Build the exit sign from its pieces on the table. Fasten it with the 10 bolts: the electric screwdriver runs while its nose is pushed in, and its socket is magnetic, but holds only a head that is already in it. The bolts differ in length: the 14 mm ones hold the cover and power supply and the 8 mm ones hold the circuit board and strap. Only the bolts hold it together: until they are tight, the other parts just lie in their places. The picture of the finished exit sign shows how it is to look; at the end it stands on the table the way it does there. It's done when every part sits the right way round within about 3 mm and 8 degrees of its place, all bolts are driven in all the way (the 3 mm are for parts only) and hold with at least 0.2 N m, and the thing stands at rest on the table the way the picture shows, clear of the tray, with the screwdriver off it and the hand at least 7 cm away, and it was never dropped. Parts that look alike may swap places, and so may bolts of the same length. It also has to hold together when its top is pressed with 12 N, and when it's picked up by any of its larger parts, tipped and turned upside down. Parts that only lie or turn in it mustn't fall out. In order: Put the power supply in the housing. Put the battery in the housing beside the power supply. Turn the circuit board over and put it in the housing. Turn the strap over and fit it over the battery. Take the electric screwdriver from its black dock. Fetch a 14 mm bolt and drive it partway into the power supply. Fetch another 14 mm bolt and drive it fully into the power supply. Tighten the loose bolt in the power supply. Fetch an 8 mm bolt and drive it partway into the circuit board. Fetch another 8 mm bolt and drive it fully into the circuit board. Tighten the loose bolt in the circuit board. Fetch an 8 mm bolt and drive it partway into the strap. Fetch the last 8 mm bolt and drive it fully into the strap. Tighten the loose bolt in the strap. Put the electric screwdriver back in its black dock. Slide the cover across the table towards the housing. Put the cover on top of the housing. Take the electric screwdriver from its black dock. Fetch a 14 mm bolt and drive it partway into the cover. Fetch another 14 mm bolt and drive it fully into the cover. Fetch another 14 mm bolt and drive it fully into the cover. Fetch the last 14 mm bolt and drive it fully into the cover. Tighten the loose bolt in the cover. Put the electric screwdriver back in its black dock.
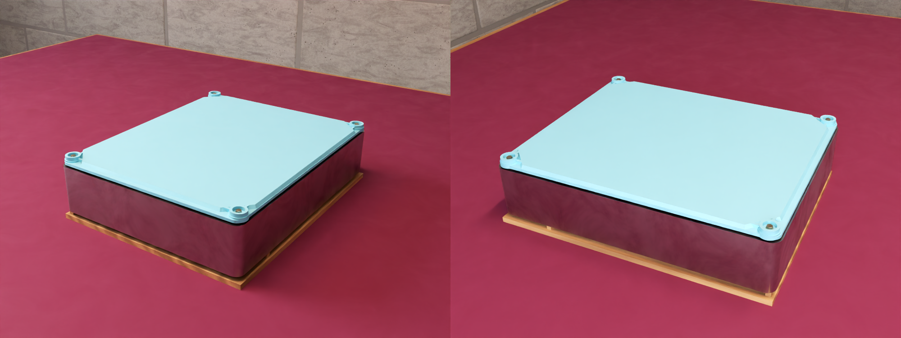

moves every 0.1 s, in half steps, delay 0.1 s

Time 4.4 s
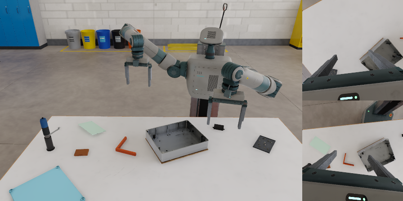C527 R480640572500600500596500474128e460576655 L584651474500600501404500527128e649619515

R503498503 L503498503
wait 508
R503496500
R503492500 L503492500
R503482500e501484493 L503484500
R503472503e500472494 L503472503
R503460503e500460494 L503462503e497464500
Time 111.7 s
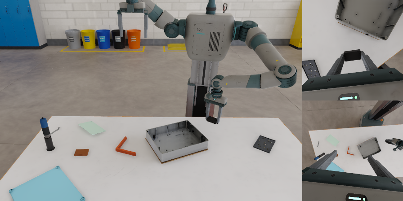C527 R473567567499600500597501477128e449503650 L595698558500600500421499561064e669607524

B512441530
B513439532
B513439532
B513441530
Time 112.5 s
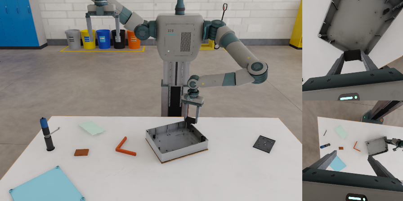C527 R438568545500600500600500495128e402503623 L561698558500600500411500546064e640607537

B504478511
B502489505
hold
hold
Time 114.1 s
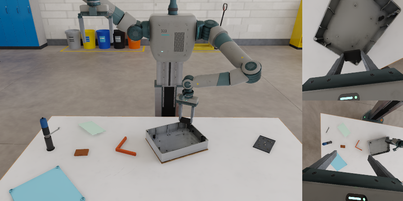C527 R432567540500600500600500498128e393503616 L554698557500600500410500543064e634607539

R500500503
R492504506500504500500
R476512507499508501500
R460520512499514501500
R446530515499518501500
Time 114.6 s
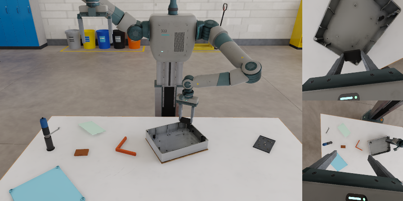C527 R431568541500600500600500496128e392504617 L554698557500600500410500543064e634607539

R434542519499520501500
R425556522499524501500
R420568525500526503500
R417580527500530503500
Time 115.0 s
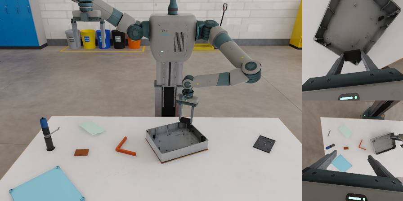C527 R420575543499600499599501485128e385511622 L554698557500600500410500543064e634607539

R420592530501530501500
R424604532501530501500e449606526
R435616532503530500500
R446628529504530501500
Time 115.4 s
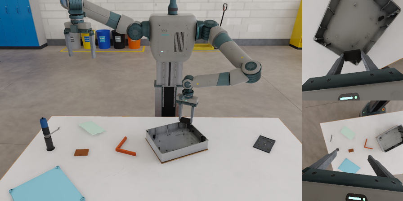C527 R405590547499600500595501468128e377527628 L554698557500600500410500543064e634607539

R462636524504528501500e465628510
R478640520504524501500e470634502
R496640516503520500500e477640495
R511638508503518500500e484634487
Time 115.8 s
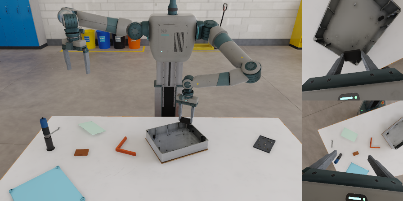C527 R397613551500600502588501453128e370549630 L554698557500600500410500543064e634607539

R527634504501516501500
R541626498501512501500e500636472
R551618491500510500500
R561606484e514630460
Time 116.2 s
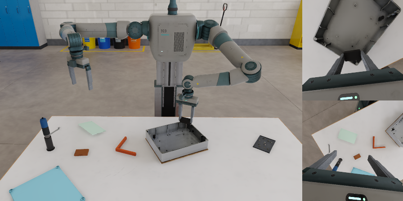C527 R400636552500600504583502444128e368570628 L554698557500600500410500543064e634607539

R565594480499504501500
R569580478496502501500e522598455
R568568480
R564554481496500501500e522568460
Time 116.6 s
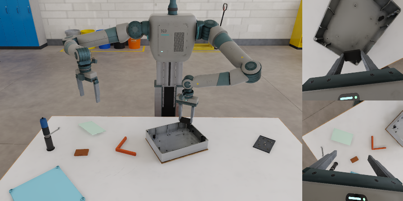C527 R410654548500600504581502442128e371590621 L554698557500600500410500543064e634607539

R556544483496500501500
R548534486
R537524488496500499500
R525514494
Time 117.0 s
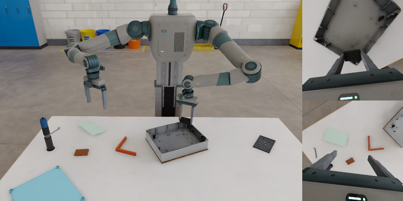C527 R420662545499600502581502442128e374601615 L554698557500600500410500543064e634607539

hold
hold
hold
hold
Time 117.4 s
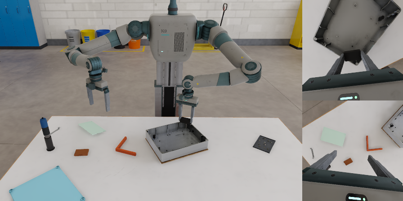C527 R423664544500600500581500442128e375604614 L554698557500600500410500543064e634607539

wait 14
L489498500500492500500
L466498497500478500500
L438496492500462500500
L414494488500448500500
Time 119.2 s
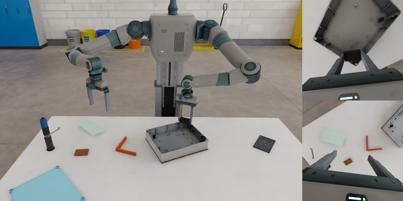C527 R423664544500600500581500442128e375603614 L552698557500600501408500539064e632608539

L399492485499438501500
L394490485499432501500e404538492
L392490487499432501500
L391490488499432501500
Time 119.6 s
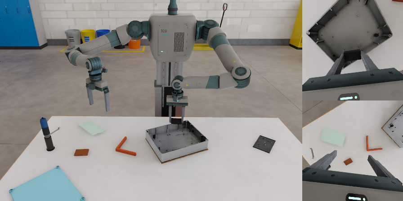C527 R423664544500600500581500442128e375604614 L536697554500600501400500506064e618615537

L401492489499440501500
L418494489497450500500
L445502493499464501500
L472508497
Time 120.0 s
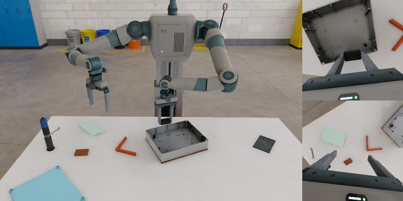C527 R423664544500600500581500442128e375604614 L519696552501600500404501470064e603621537

L490512501499490501500e489506503
L499510501
hold
hold
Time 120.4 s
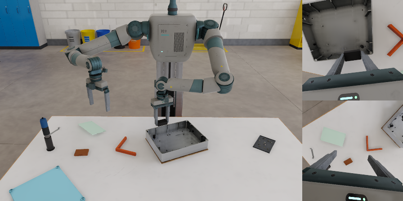C527 R423664544500600500581500442128e375604614 L515698551500600500408500461064e599622538

hold
hold
hold
hold
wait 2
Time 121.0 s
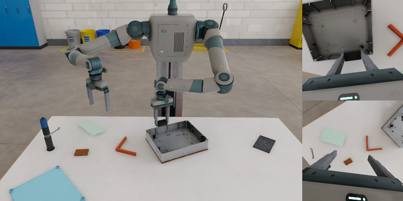C527 R423664544500600500581500442128e375604614 L515698551500600500408500461064e599622538

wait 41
L504508499
L510526496501500501500
L513548493503500503500
L513566493503502503500
L510572496503502503500
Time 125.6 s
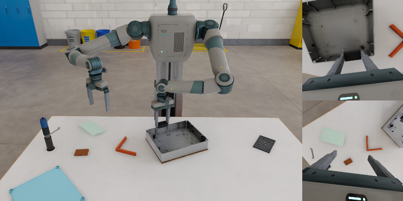C527 R423664544500600500581500442128e375604614 L516702550500600501408500462064e600624539

L506566497
L504554499e497520514
L503538500
L501524501
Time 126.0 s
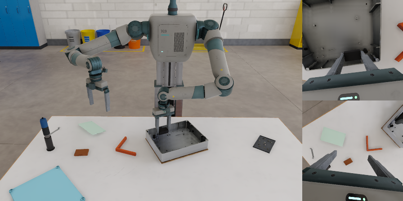C527 R423664544500600500581500442128e375604614 L517713549499600502407500462064e601629543

L501514501
hold
hold
hold
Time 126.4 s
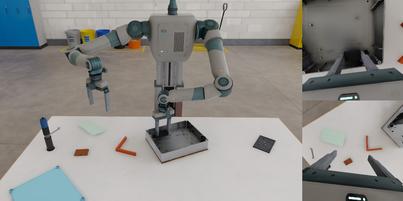C527 R423664544500600500581500442128e375604614 L517717549499600502407500462064e601630544

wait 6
L503500503
L503502503
L503506503
L503506503
L501504501
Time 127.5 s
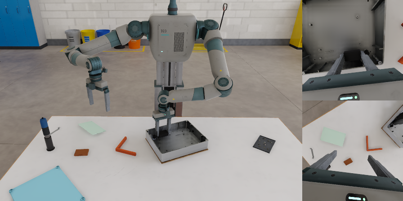C527 R423664544500600500581500442128e375604614 L517718549499600502407500462064e601631544

L501502501
L501502501
L501502501
L501502501
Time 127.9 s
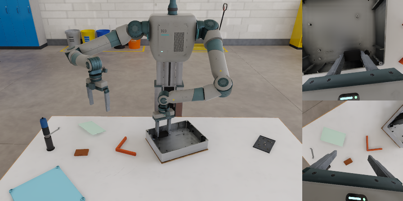C527 R423664544500600500581500442128e375604614 L517719549499600502407500462064e601631544

L503502503
L503502503
hold
L503502500
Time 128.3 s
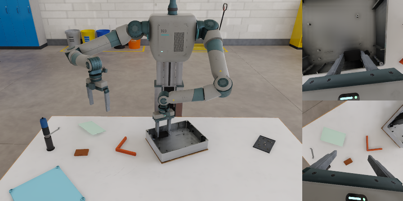C527 R423664544500600500581500442128e375604614 L517719549499600502407500462064e601632544

hold
L501498501
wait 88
L501498501500500500514
L501498501500500500508
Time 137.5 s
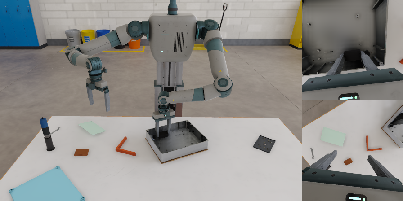C527 R423664544500600500581500442128e375604614 L517719549499600502407500462064e601632545

hold
hold
R501498501500502500470 L501488501
R499502499500508500500 L501464501
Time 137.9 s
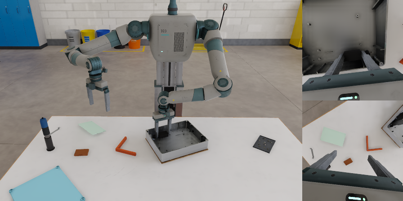C527 R423664544500600500581500442128e375604614 L517719549499600502407500462072e601632544

R496508493500516500500 L501434501
R491512489500524500500 L506404500
R491516486500530500500 L511386500e512446467
R489518483499536501500 L521378498
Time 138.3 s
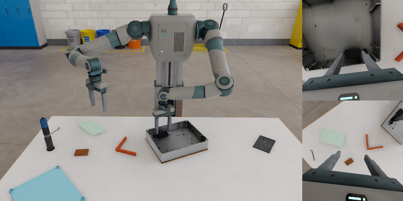C527 R422666543500600500577500436098e376605614 L517710549499600502407499462072e602628542

R489520483499540501500 L528376500501498499500
R487520482499542501500 L533378501e525436469
R487520482500542500500 L535380501
R484522482500542500500 L538380501
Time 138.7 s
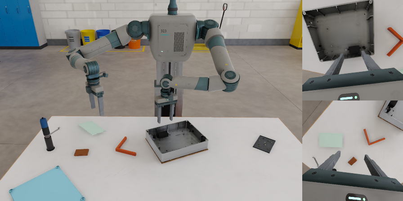C527 R420669539500600500560500420098e377608613 L521690549499600502408499462072e606618537

R484522482500542500500 L540380500
R484522482499540501500 L540380500e528426474
R484520482499540501500 L541378498
R483520480499542501500 L540378497
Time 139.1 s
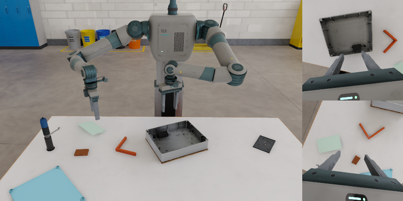C527 R417673536501600501539500408098e379611612 L527670548499600502408499461072e612607532

R483520480500542500500 L538378498
R484520482500542500500 L538380498499500499500e524406481
R484520482500540500500 L537380500e525384483
R484520482499540501500 L538380501500498497500
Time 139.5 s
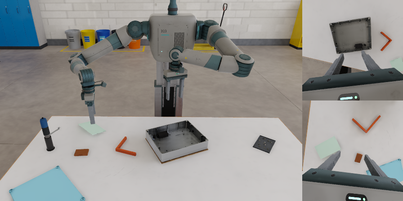C527 R414677532501600501516500401098e380614611 L533649548499600502408499462072e617593529

R486522480499542501500 L537380503
R486522480500542503500e520532486 L538380501e531406500
R486522480501542501500 L542382500e542384508
R486522480500542500500 L549388498e551384517
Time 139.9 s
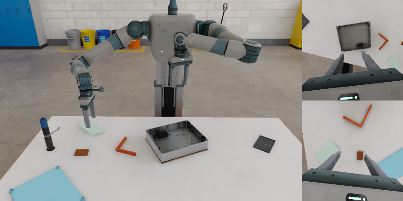C527 R411681529500600500491500400098e383618609 L539629547499600501408500461072e621575528

R486520480499542501500 L564406498
R486518480499540501500 L589438498
R486520480499540501500 L612470495
R486520480499542501500 L626492492500498500500
